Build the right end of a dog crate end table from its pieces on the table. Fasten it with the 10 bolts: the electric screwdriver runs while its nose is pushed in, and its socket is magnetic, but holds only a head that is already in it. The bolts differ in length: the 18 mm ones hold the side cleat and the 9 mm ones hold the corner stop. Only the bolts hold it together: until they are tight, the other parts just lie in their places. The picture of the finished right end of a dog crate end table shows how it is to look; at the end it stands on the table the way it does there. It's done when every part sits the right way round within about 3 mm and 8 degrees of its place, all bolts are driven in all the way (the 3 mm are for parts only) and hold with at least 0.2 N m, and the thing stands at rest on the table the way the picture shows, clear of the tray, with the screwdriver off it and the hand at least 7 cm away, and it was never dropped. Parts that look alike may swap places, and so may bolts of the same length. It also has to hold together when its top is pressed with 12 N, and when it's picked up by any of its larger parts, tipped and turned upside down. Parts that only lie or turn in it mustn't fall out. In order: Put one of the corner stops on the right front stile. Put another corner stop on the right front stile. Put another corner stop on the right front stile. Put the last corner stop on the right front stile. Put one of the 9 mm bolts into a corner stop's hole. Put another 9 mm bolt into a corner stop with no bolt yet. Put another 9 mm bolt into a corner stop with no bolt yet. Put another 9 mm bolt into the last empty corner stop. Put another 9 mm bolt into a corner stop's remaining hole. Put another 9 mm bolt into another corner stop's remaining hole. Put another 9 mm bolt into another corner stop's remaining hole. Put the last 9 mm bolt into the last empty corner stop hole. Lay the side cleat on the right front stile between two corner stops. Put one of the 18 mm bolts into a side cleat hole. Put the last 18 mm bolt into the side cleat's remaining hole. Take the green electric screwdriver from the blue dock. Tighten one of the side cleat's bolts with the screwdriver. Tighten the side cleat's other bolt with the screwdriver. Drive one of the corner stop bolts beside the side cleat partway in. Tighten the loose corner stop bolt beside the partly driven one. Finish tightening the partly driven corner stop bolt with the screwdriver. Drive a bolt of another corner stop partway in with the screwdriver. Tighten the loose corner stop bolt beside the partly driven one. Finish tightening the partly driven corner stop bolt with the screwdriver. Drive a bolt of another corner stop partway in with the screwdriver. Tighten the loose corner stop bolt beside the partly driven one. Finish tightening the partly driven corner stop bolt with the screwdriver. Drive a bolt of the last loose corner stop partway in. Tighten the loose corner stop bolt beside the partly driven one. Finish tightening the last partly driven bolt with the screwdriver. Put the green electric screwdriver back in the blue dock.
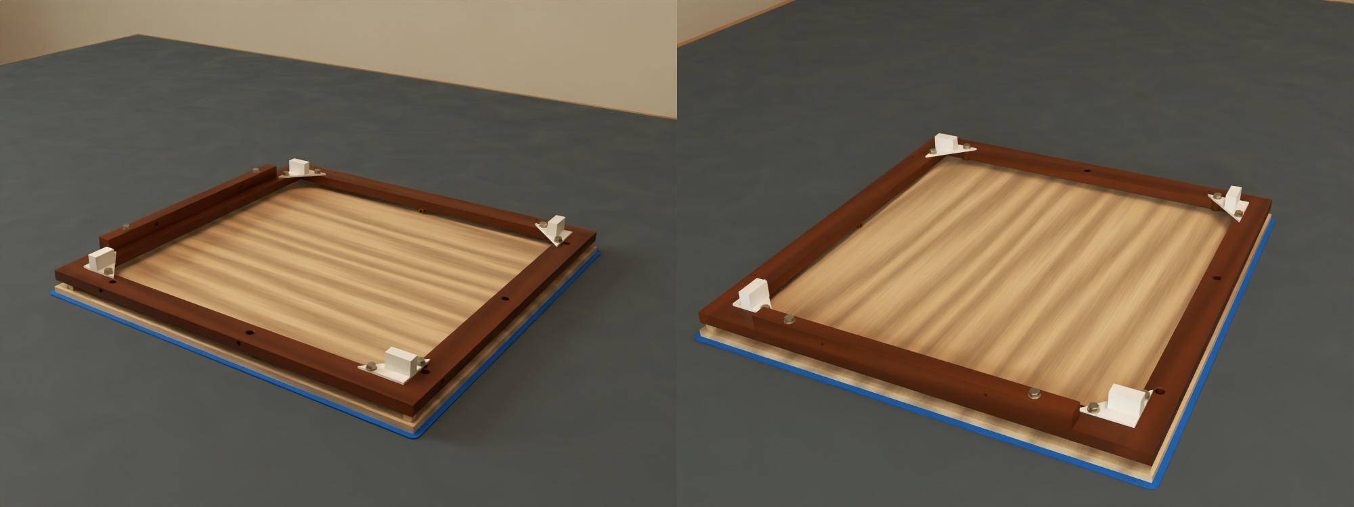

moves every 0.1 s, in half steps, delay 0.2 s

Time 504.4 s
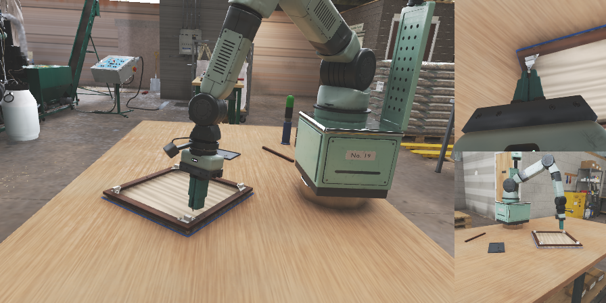C517 R491585419492599489421500561006e530452432

R500510500
R500506500
R500504500
R500502497
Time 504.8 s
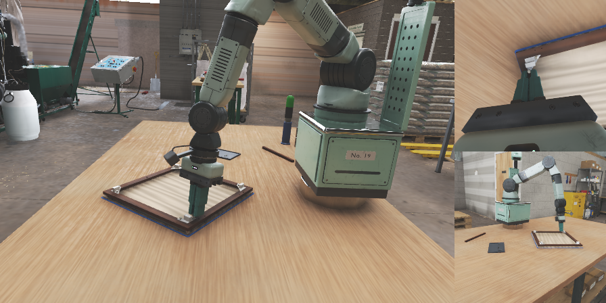C517 R491589418492599489421500561006e527455432

hold
R499502499
hold
hold
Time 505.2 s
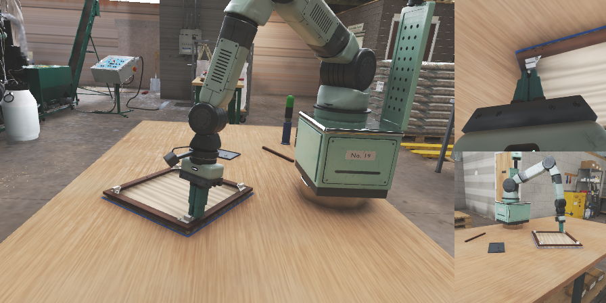C517 R491589418492599489421500561006e527456432

hold
hold
hold
hold
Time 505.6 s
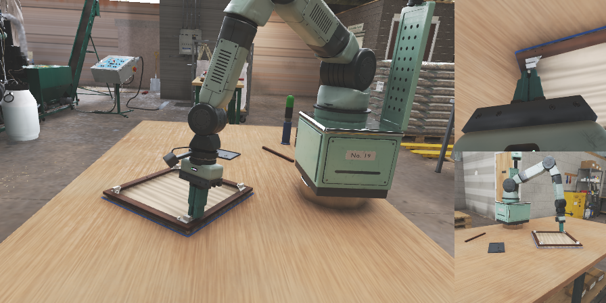C517 R491589418492599489421500561006e527456432

hold
hold
hold
hold
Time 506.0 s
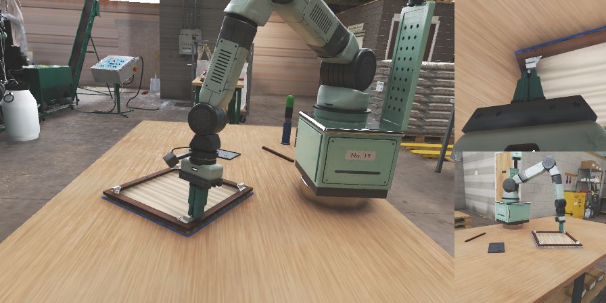C517 R491589418492599489421500561006e527456432

hold
hold
hold
hold
hold
